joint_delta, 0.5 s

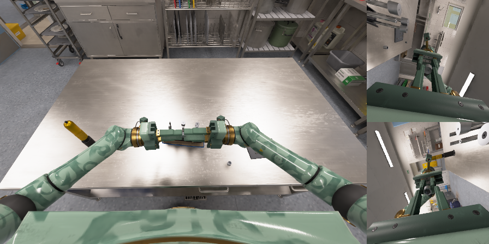R joints 23 36 -49 100 147 -53 7, 367 -14 996, 0 100 1, 0 1 -100, 33. L joints 18 35 -43 102 140 -52 11, 368 16 996, 6 -100 1, 0 1 100, 18. Torso joints 405. Base. Head 0 55. Camera 117 0 1431, 57 0 -82, 0 -100 0

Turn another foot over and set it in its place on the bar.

R515560490531473509540500 L537553471532443531567482 B500500500
